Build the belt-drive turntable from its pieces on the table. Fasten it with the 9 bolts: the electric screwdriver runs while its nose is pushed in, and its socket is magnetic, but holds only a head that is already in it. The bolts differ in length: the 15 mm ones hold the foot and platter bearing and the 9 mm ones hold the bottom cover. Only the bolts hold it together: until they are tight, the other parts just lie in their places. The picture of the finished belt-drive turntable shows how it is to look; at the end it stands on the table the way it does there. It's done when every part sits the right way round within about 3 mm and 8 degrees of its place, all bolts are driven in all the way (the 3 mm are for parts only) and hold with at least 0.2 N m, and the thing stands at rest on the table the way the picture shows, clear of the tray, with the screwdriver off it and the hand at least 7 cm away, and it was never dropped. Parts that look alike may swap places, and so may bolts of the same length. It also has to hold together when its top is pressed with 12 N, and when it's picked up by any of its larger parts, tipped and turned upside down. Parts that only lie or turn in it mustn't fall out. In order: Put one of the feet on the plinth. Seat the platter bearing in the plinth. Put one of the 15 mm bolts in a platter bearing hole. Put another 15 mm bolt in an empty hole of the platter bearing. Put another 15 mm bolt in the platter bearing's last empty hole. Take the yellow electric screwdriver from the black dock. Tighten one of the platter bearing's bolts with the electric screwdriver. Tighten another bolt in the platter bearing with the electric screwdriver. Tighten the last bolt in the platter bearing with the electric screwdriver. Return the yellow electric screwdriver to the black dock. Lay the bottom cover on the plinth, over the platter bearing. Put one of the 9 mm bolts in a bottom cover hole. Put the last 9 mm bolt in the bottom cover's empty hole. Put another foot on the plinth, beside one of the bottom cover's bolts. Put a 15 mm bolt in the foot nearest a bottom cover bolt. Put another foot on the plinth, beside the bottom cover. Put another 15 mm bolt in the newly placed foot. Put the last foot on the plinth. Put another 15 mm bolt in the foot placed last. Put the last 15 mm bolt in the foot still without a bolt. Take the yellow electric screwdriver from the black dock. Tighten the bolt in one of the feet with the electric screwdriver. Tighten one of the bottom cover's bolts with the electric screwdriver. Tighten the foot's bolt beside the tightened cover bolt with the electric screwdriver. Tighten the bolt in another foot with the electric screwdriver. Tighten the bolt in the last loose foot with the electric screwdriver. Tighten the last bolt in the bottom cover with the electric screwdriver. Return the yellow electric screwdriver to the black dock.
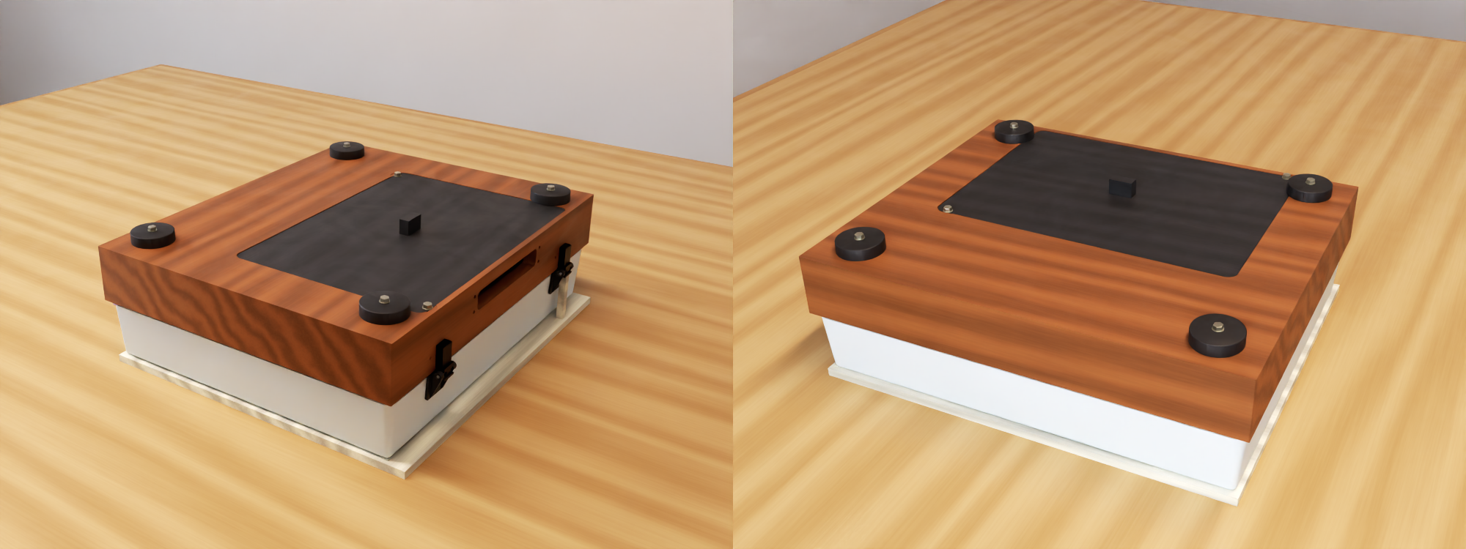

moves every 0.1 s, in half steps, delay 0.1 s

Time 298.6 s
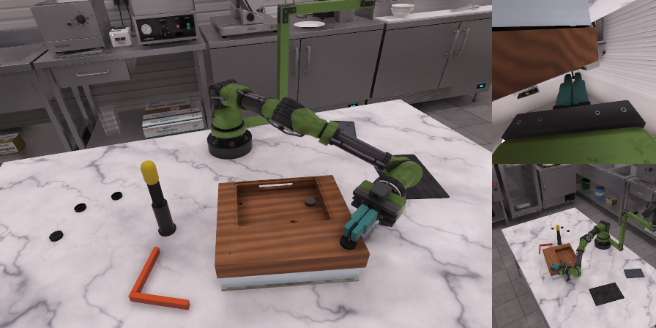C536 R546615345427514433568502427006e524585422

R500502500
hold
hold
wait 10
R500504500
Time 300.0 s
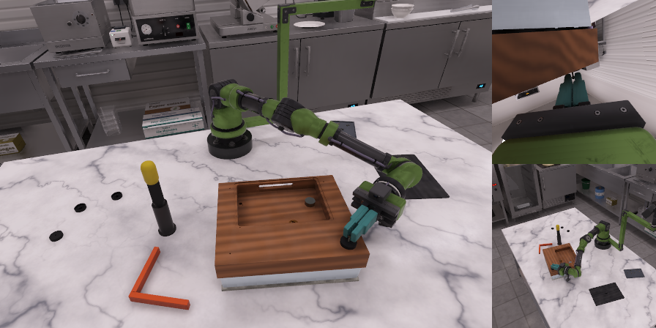C536 R546615345427514433568501427006e524585422

R500508500500500500512
R502508501
hold
hold
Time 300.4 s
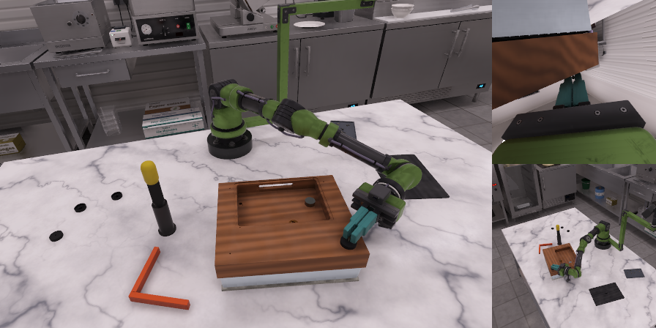C536 R546616345427514433568501427006e524586422

hold
hold
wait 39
R499488502
R500470507
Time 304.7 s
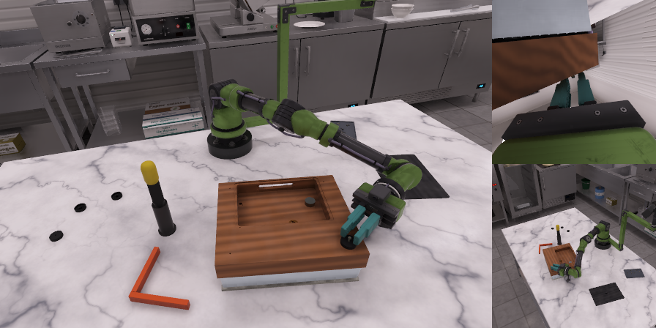C536 R546616345427514433568501427018e524586422

R500456520502500497500
R499452536509500491500e470434493
R496456539515500483500
R495470531521500478500
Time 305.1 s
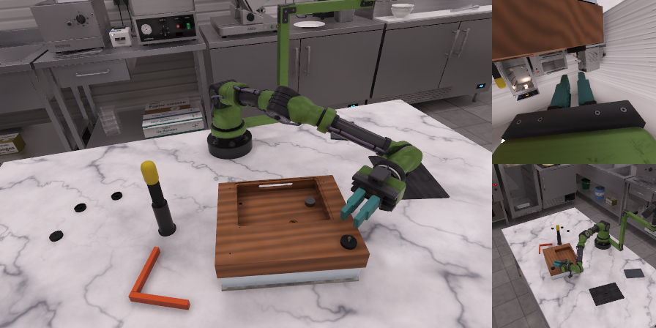C536 R546607350428519433569502427018e520577421

R496482522524502473500
R495484516527502470500
R495484514527502470500
R493486512528502471500
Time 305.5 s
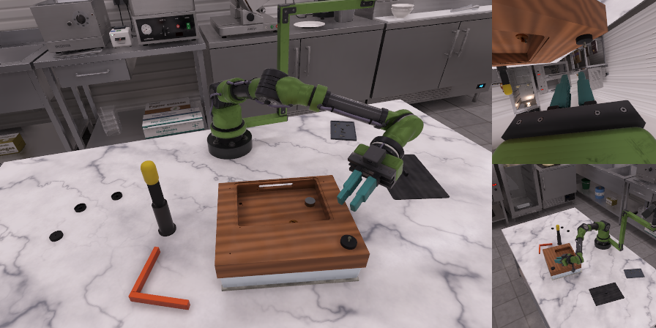C536 R545603355435545439568501427018e513565420

R495488511528500471500e463480490
R494486508527500470500
R492488504526500472500
R493490500526502472500
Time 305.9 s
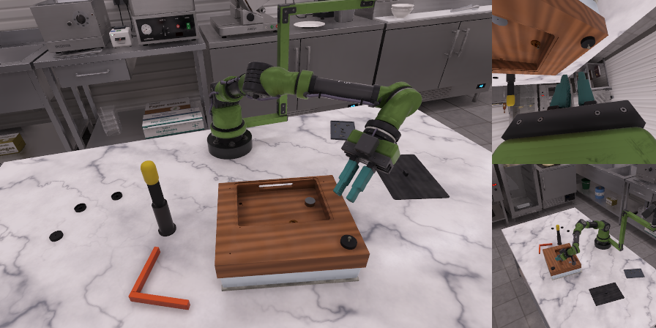C536 R544600357447569451569501427018e505560419

R494496495526502472500
R493500492527500470500
R497506490527502470500
R499510487526504472500
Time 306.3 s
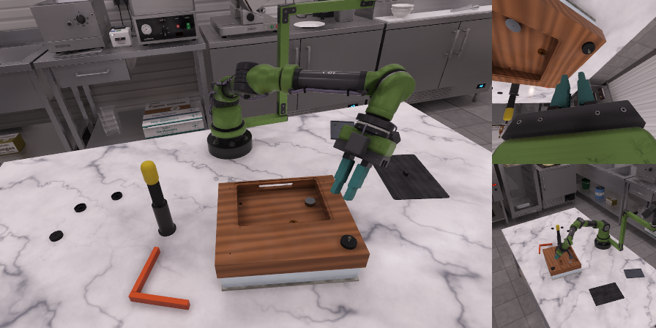C536 R542599356463587466568500427018e499559417

R502512487524510473500
R502514487523520472500
R504514491520532473500
R504514491517540473500
